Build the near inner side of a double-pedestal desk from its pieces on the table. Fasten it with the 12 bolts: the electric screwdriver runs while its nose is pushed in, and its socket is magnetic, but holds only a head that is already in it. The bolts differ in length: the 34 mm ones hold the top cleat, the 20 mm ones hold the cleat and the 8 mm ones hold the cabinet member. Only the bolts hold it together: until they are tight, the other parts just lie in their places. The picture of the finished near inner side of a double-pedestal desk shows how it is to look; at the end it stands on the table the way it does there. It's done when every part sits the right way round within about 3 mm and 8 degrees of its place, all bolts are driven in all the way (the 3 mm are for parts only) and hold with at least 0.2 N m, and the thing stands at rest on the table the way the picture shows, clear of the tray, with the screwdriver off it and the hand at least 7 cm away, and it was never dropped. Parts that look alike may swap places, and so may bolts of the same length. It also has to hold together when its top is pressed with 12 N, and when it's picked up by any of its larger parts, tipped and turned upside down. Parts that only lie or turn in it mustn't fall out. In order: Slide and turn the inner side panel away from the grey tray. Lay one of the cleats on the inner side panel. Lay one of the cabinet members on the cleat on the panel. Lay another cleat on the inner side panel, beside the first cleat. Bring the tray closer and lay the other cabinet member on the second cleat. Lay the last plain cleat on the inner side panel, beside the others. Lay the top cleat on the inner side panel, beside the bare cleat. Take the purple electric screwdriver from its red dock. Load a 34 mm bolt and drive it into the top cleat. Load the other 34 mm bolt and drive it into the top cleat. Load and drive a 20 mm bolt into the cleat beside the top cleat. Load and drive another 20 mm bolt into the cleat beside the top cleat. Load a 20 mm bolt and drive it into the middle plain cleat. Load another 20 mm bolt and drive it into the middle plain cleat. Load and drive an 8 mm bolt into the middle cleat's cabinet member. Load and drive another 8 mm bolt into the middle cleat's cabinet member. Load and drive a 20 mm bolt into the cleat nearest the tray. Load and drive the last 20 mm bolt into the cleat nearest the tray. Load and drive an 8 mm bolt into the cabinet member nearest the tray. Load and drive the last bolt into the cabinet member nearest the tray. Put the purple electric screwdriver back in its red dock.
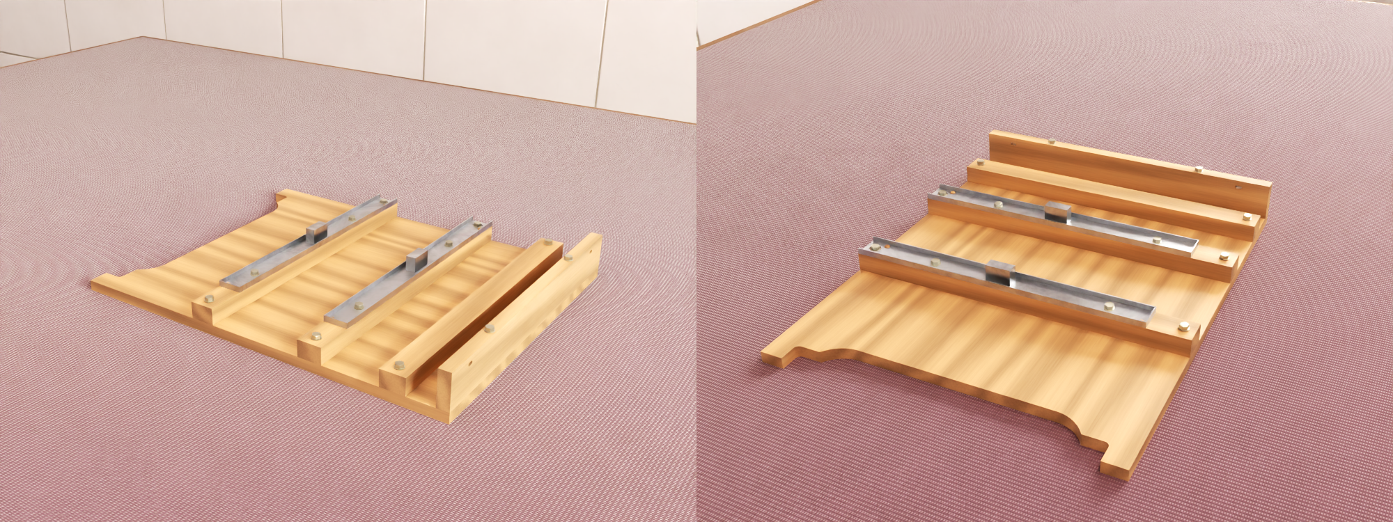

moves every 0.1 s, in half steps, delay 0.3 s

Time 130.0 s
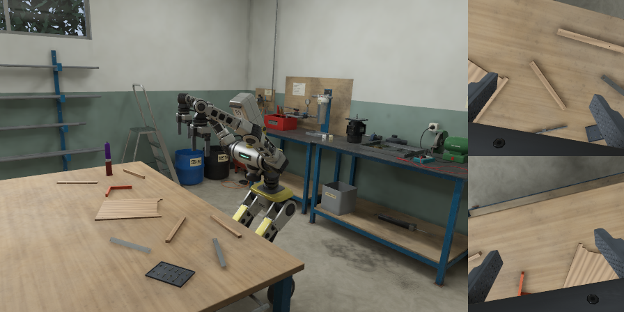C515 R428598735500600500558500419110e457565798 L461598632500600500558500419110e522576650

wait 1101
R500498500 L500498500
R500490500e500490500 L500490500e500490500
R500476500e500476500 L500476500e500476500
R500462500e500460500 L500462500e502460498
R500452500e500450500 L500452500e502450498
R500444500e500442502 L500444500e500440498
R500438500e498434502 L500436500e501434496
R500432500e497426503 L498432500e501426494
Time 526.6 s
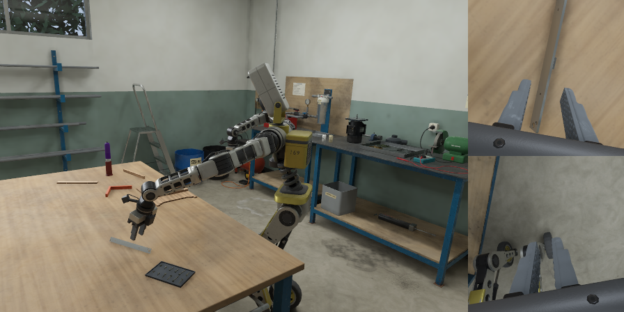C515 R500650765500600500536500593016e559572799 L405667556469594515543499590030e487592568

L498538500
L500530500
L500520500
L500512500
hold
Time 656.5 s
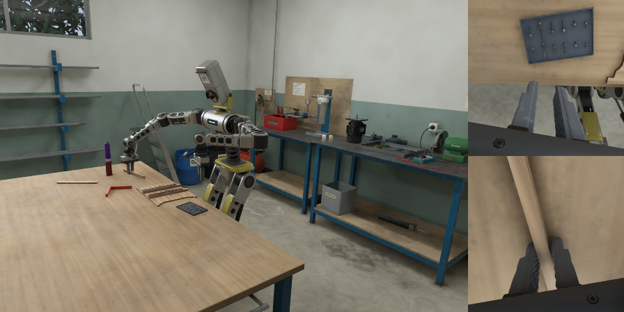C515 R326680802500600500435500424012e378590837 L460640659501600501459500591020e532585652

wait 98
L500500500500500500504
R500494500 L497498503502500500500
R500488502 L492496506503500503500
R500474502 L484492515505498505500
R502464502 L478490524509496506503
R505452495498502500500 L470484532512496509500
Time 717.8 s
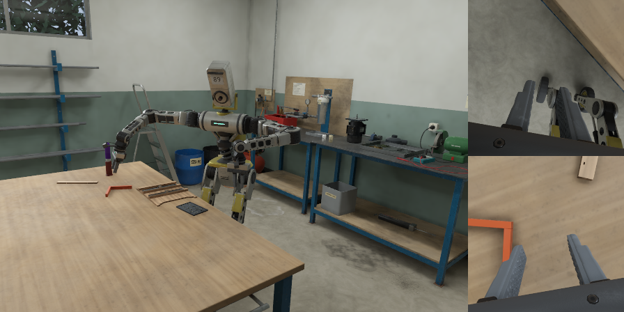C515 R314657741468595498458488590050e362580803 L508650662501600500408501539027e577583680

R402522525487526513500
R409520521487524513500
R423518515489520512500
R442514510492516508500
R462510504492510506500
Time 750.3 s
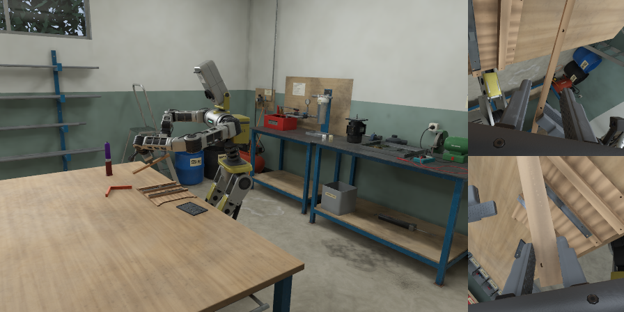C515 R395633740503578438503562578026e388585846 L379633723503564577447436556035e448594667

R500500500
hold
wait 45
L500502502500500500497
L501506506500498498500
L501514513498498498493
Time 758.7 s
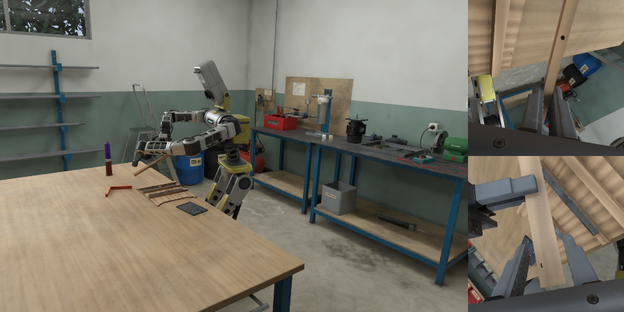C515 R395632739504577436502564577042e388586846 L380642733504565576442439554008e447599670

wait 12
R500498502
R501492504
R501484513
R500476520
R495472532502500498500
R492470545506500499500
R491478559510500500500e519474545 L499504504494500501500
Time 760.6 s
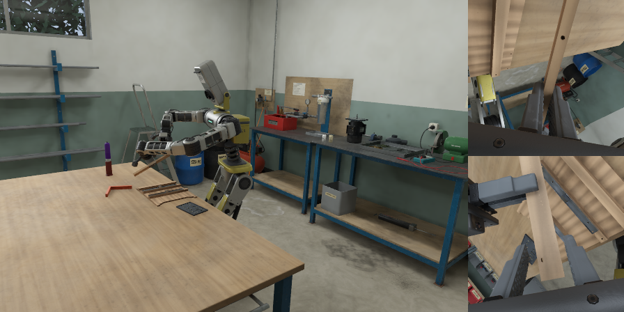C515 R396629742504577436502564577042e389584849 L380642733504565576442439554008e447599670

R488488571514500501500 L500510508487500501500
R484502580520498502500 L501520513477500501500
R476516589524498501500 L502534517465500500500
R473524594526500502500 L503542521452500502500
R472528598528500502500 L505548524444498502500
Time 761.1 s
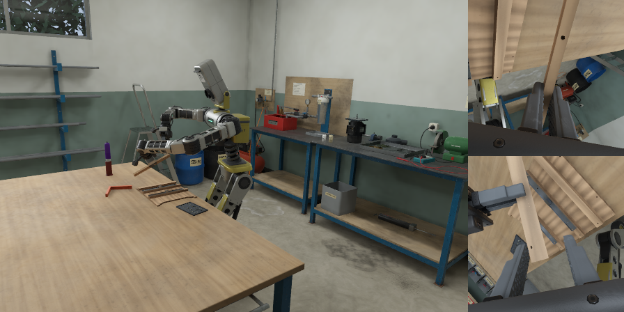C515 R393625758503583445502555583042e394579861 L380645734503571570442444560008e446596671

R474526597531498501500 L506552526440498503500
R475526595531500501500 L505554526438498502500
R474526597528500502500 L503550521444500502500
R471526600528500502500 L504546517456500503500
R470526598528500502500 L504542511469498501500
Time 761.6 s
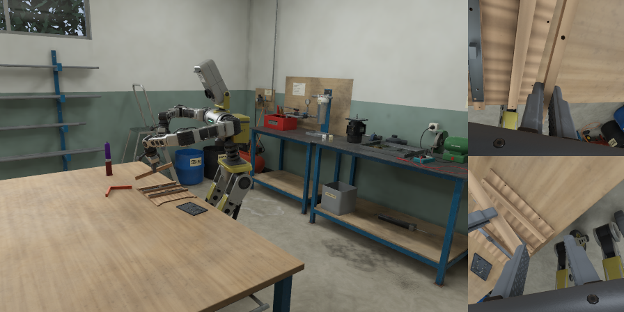C515 R386631784503595468501532595042e402579872 L381658740502596527442479579008e435587682

R473526592528498502500 L503538505480498500500
R478522581524498501500 L502532502490500500500
R481516567520500500500 L500526502
R485512550516500502500 L500518500
R490508535512500501500 L500512500
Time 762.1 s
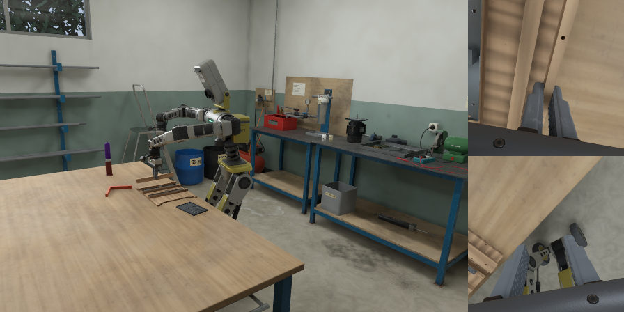C515 R379638809501600491499509600042e409579879 L382669743501600500442500581008e429588695

R494504519 L500508502
R498502508
hold
hold
hold
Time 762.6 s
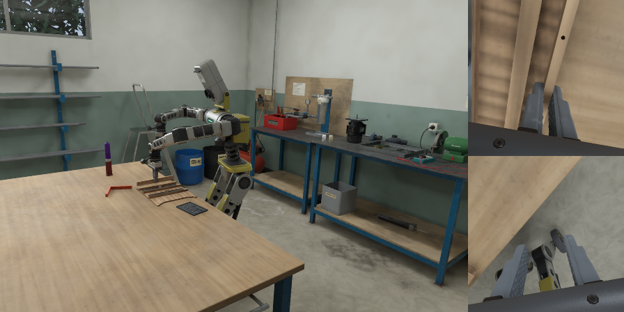C515 R376640817501600500500500600042e410580880 L382672743501600500442500581008e429590696

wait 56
L500502500
L500506500
L500510500
L498510502
L498508502
L498506500
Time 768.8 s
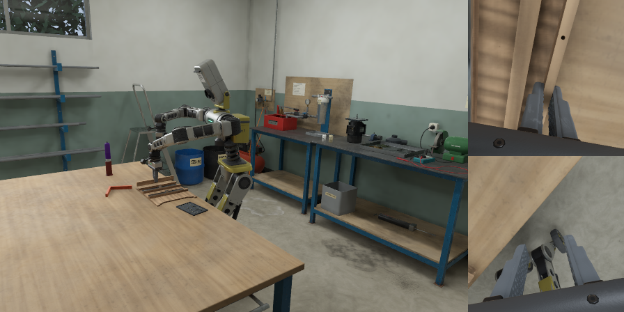C515 R376640817501600500500500600042e410580881 L382673743501600500442500581008e429591696

L498506500
L500504500
hold
L500502498
L500504500
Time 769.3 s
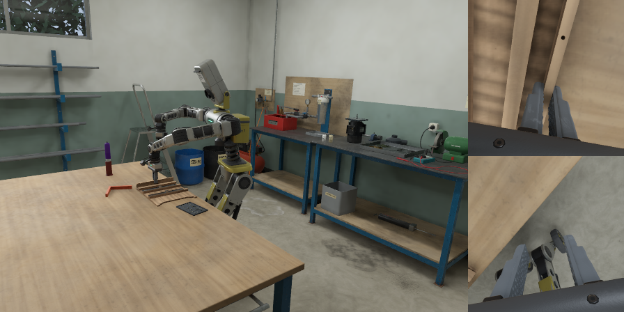C515 R376640817501600500500500600042e410580881 L382675743501600500442500581008e429592697

L500506500
L500506500
L500510500
L500512500
L500512502
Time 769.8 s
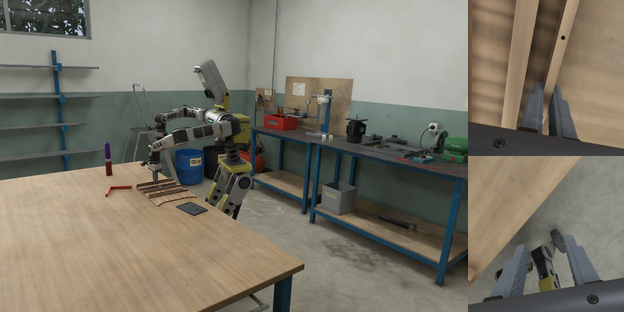C515 R376640817501600500500500600042e411580880 L382675743501600500442500581008e429592697

L500514500
L500516500
L498502500
hold
hold
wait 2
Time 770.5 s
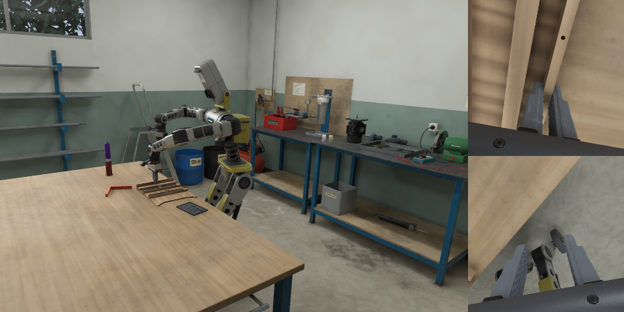C515 R376640817501600500500500600042e410580881 L382676743501600500442500581008e429592697

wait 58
L500500502500500502509
hold
L500500500
hold
hold
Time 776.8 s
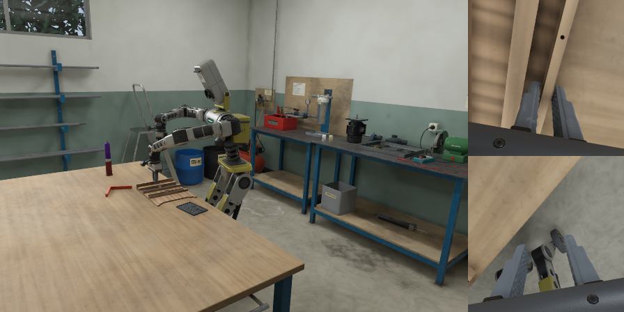C515 R376640817501600500500500600042e410580881 L382676743500600500442500581017e429592697

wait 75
L500498500
L500492500
L500484500
L500474498
L501462496
L507454489
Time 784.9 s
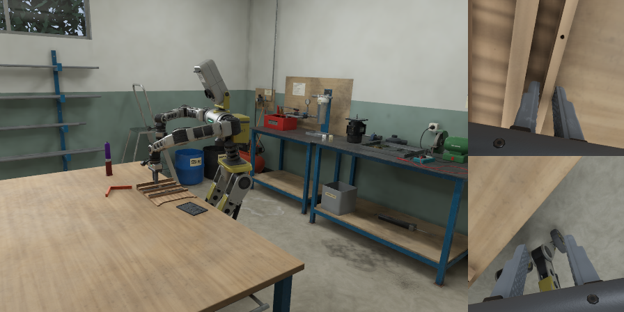C515 R376640817501600500500500600042e410580881 L382674743500600500442500581017e429591697

L515452479
L527458461
L537464445
L544472430
L550476421
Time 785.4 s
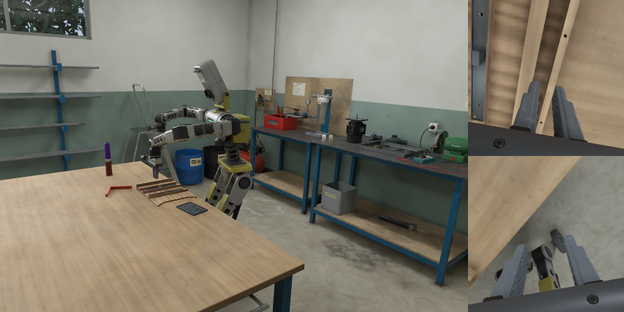C515 R376640817501600500500500600042e411580881 L384664740500600500442500581017e431584689

L555480418
L556484416
L556486416
L555486418e569480440
L555486418
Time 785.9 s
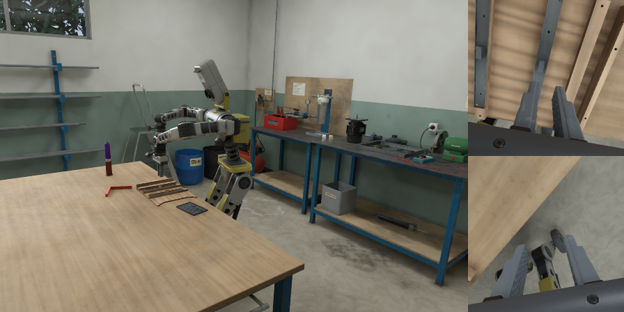C515 R376640817501600500500500600042e411580881 L397657720499600500442499581017e445578668

L557486419
L554486422
L549484427
L545488438
L536490449
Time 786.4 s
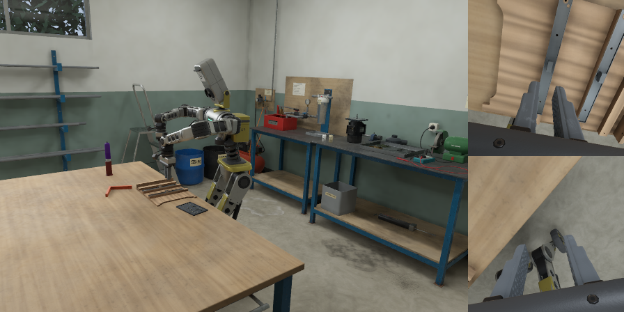C515 R376640817501600500500500600042e410579880 L410653700500600500442500581017e462574656

L524492464
L515496477
L507498487
hold
L500500500
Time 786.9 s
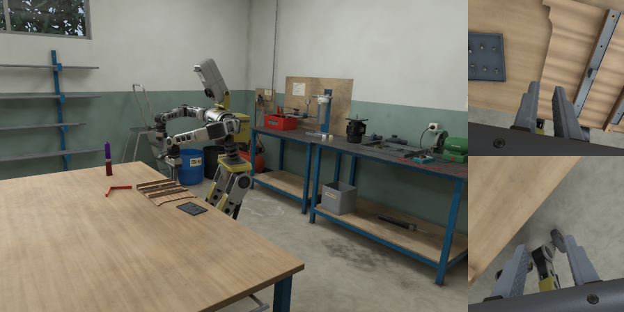C515 R376640817501600500500500600042e410579880 L421650685500600500442500581017e480574648

hold
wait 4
B500500502
R499500496 L503500497498498500500 B499500506
R496500489500498500500 L508500494 B499500512
R496500483500496500500 L514500491500496500500 B498500518
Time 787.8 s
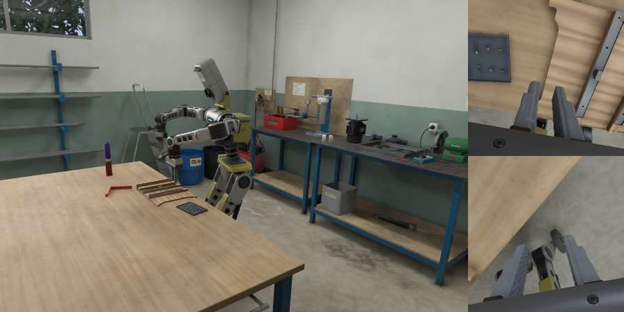C515 R376640817501600500499500600042e410579880 L422650683500600500442500581017e481574648

R494500480500494500500 L517500487500494500500 B498500524
R495500478500494500500 L519500488500494500500 B497500530
R495500476500494500500 L519500488500494500500 B496500536
R495500476500494500500 L519500488500494500500 B496500542
R497500479500494500500 L519500490500496500500 B496500547
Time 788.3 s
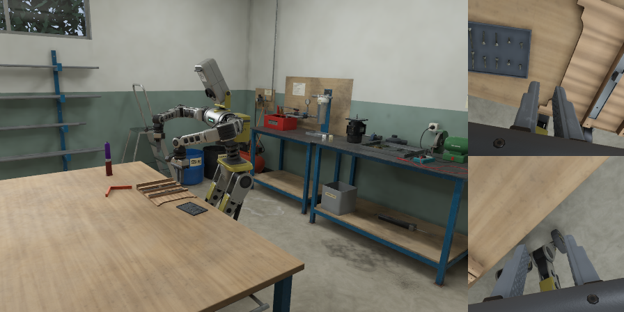C515 R373640804501600500488500599042e401579871 L434650677500600499433501574017e496574647

R497500479500496500500 L518500492500496500500 B495500552
R498500481500496500500 L518500494500496500500 B494499556
R500500482500496500500 L520500494500494500500 B494499561
R500500482500496500500 L517500496 B494500565
R502500480500496500500 L516500493500496500500 B493500569
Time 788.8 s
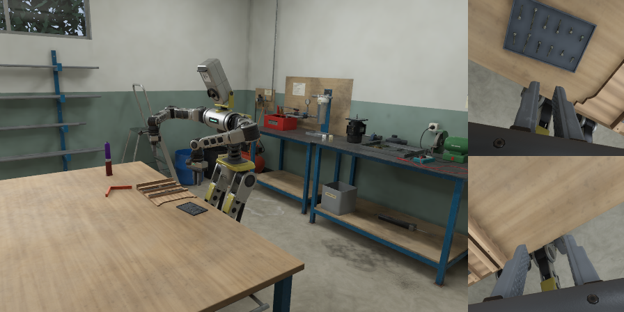C515 R372640778501600500466500594042e384579849 L460650668500600500418500557017e528575652

R504500482500496502500 L517500496500496500500 B493500573
R503500486500496502500 L516500500500496500500 B492499577
R503500486500496500500 L512500501500496500500 B492499579
R503500488 L510500500 B492499581
R504500491500498500500 L510500500500498500500 B492500583
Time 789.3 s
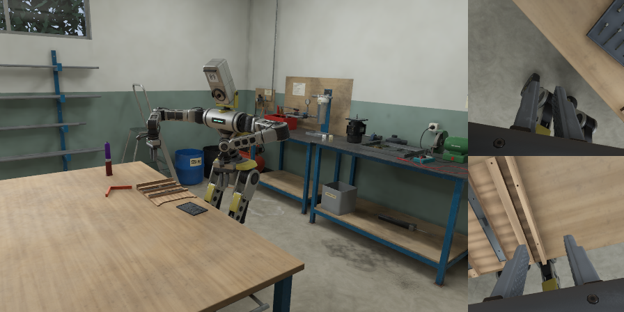C515 R381640745500600501440500580042e372579816 L498650665500600500405500530017e567575670

R504500493500498500500 L510500500500498500500 B492500585
R506498493 L508500502 B492499586
R503498495498498500500 L505500503 B491499587
R501500496 B491499587
R502500498 L502500500500498500500 B491500587
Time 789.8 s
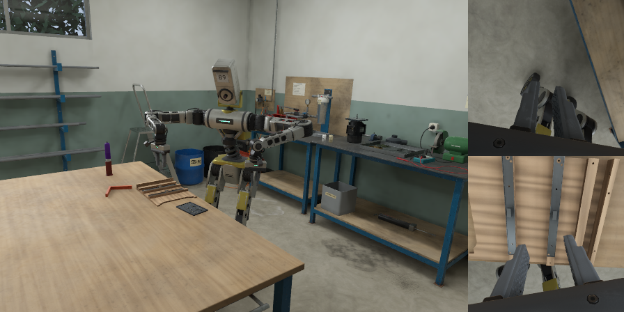C515 R401640712500600501417500556042e370579777 L538650675500600500400500497017e602576703

B492499587
R500500502 B492499586
R495500503 L496500499 B492499584
R495500503 L496500499500502500500 B492500582
R495500503500502500500 L495500497 B492500579
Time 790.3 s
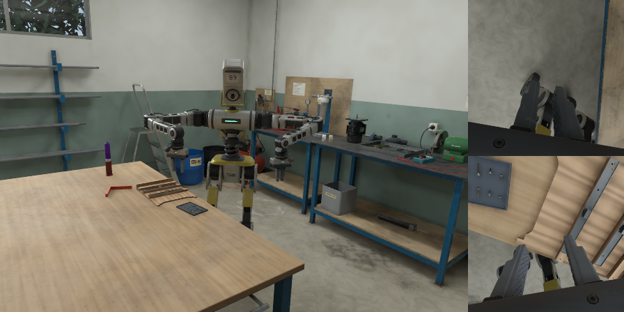C515 R428640691500600501404500529042e377579747 L569650696500600500405500467017e620576736

R493500505 L495500495500502500500 B492500577
R491500504500502500500 L494498492 B493499574
R489500504500502500500 L494498492500502500500 B493499571
R487500503500504500500 L492500490502504498500 B493499567
R487500503500504500500 L492500488 B494500563
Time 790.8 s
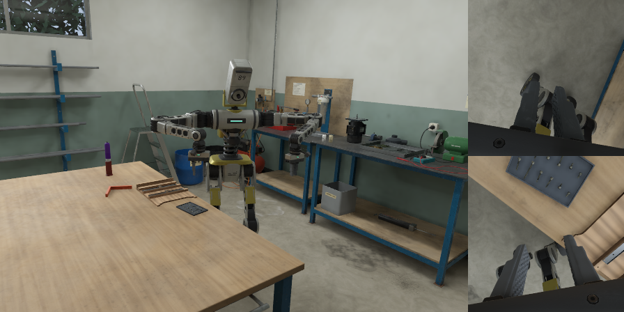C515 R461640678500600501400500498042e398579713 L594650726500600500420500440017e630576785

R485500503500504500500 L493500486500504500500 B495500558
R483500502500504500500 L493500486 B495500553
R481500504500504500500 L493500486500504500500 B495500548
R481500504500504500500 L491500484500506500500 B495500543
R481500502500504500500 L492500482500506500500 B496500538
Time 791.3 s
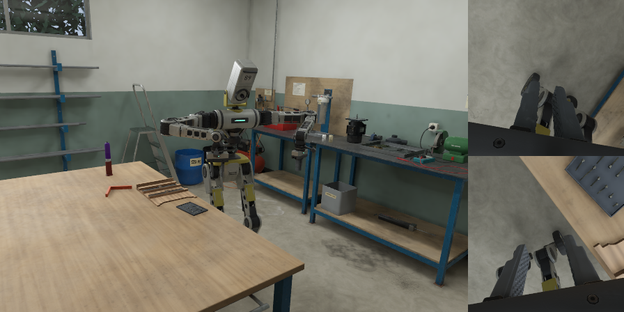C515 R483640676500600501402500478042e414579697 L604650749500600500433500426017e628575814

R480500500500506500500 L492500482500504500500 B497500532
R478500499500506500500 L492500482500504500500 B498500526
R477500501500506500500 L492500480500506500500 B498500521
R477500501 L493500478500506500500 B499500515
R477500501500504500500 L493500478500506500500e502492474 B499500508
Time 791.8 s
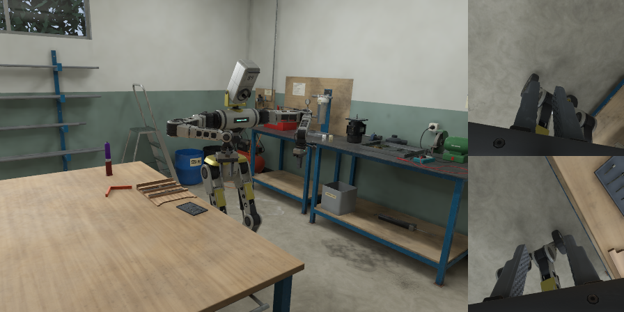C515 R493640676500600501405500470042e422579691 L607650760500600500440500420017e624575827

R475500501500506500500 L493500478500506500500
R477500501500506500500 L492500480500504500500
R484500500500504500500 L495500487500502500500
R492500500 L497500493500502500500
hold
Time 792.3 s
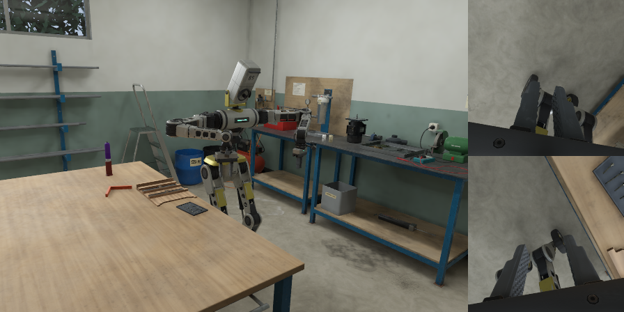C515 R490640677500600501404500472042e419579692 L605650758500600500438500421017e624574824

L500500500
hold
hold
L500500500
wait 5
B493500500
B480500499
R495498503 L498498502 B464500498
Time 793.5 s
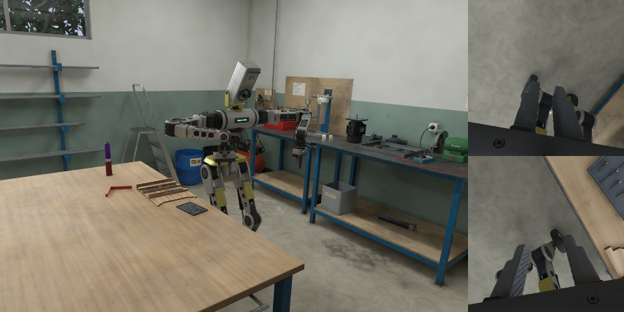C515 R489640677500600501404500472042e419579693 L605650757500600500438500422017e624574823

L496498501 B451500498
L498498500 B444500497
R498500502 B442500497
R498500500 L500500498 B445500497
B452500498
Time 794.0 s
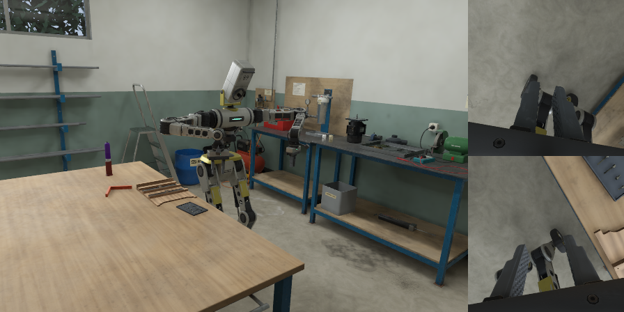C515 R476640693500600501404500473042e406579710 L593650772500600501437501422017e612574838

R502500498 L500500500 B463500498
L502502500 B478500499
R505502497 L504502501
hold
hold
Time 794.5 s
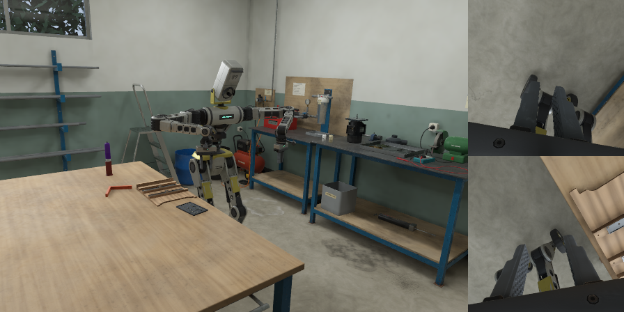C515 R461640712500600500403500474042e392579729 L579649790500600500436500423017e599574855

hold
hold
hold
L500500500
hold
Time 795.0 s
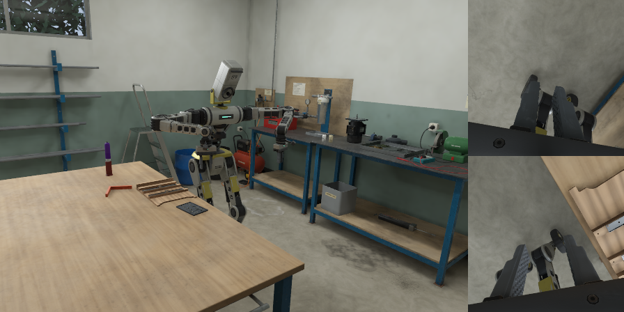C515 R462640711500600501403500474042e392579728 L580650790500600500437500423017e599574855

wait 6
R498500500 L498500498 B501500497
R492500500500502500500 L497500493500502500500 B502500490
R483500502500504500500 L493500484500504500500 B503500481
R475500503500506500500 L489500477500506500500 B505500472
R469500503500508500500 L488500473500508500500 B507500464
R468502505500508500500 L488500473500508500500 B508500457
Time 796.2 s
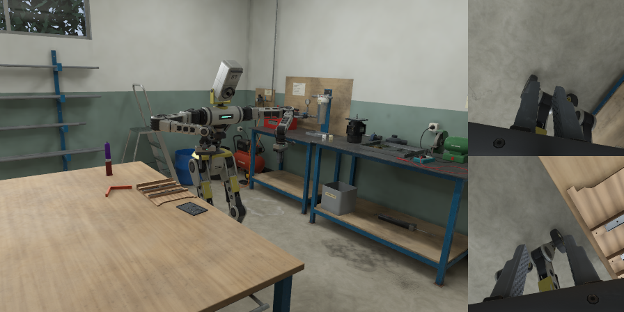C515 R460640711500600501403500475042e390579730 L579650788500600500435500424017e600574853

R470502508500506500500 L485500474500508500500 B509499450
R472500508500506500500 L483500476500506500500 B511499443
R474500508500508500500 L484500478500506500500 B512499436
R477500509502508500500 L486500480500506500500 B513499431
R479500512 L485500484500506500500 B513499426
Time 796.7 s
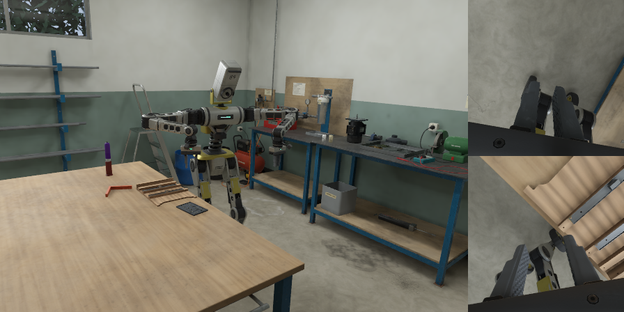C515 R438640713500600500400500495042e373579745 L570650764500600501421500439017e602574825

R481500510500504500500 L487500487500506500500 B514499422
R486500509500504500500 L488500489 B514499419
R490500508500504500500 L490500492498502500500 B515499418
R492500506 L491500494498502500500 B515499417
R495500505500502500500 L495500497500502500500 B516499416
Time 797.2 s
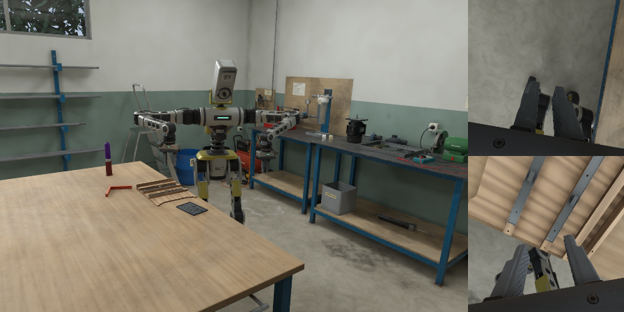C515 R406640724500600501404500527042e354579774 L547650731500600501406501467017e595574780

R497500503 B515499416
B515499418
R502500498 L502498502 B514499421
R503500495500498500500 L505498503 B514499424
R504500491 L510500502500498500500 B513499428
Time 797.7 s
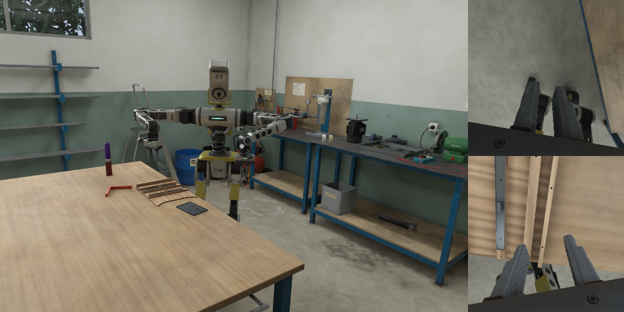C515 R376640746501600501420500560042e345578815 L510650702501600501400501502017e570574728

R505500487500496500500 L514500501500496500500 B512499433
R507500485500496500500 L516500502500496500500 B511499439
R508500481500496500500 L518500502500496500500 B510500445
R507500479500494500500 L522500501500494500500 B509500452
R507500477500494500500 L525500499500494500500 B508500459
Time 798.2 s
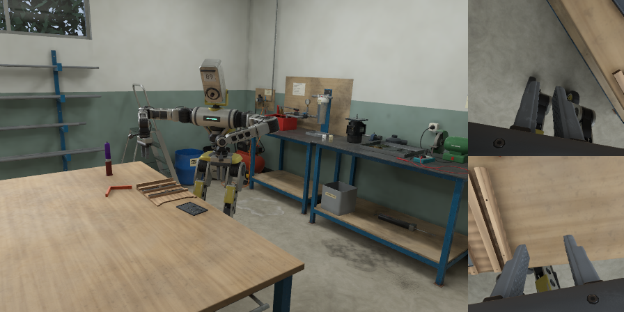C515 R360640767501600500437500577042e347579839 L480650691501600500404501527017e545574702

R508500475500494500500 L527500500500494500500 B506500467
R507500471500494500500 L527500500500492500500 B504500475
R507498469500492502500 L529500498500492502500 B503500484
R507498469500492502500 L531500499500492502500 B502500493
R507500469500492500500 L531500499500492500500
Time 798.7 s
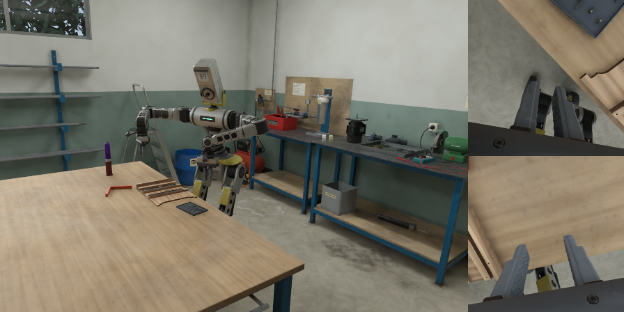C515 R355640775501600500445500584042e349579847 L466650688501600500407501537017e534574691

R508500473500494500500 L527500500500494498500
R505500485500496500500 L516500500
R501500494 L506500499500498500500
hold
R500500498 L502500500
